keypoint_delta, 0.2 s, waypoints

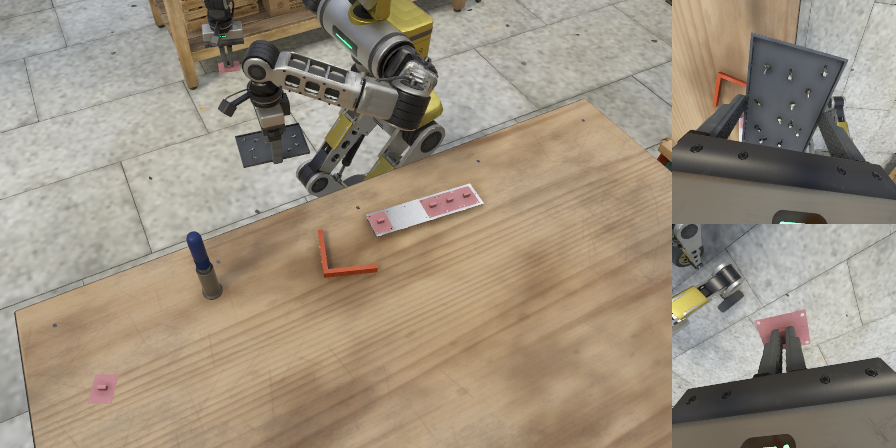R -318 993 1349, 0 100 0, -98 0 -18, 7. L -137 829 848, 0 100 0, -31 0 95, 96. Base. Camera 1876, 0 80 60, 100 0 0

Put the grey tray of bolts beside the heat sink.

R499500489494500498507500499 L513496494500500489499500510 B500500540
